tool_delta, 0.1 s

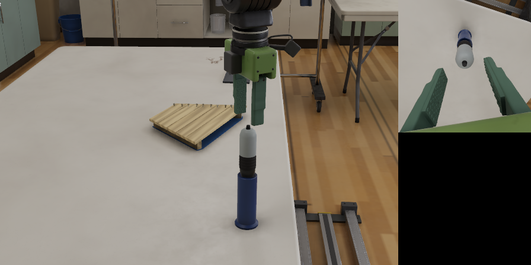R 86 385 972, 0 100 0, 41 0 -91, 56. Base. Camera 1381, -1 39 92, 100 2 0

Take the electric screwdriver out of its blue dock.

R499500513500500500500 B500500500
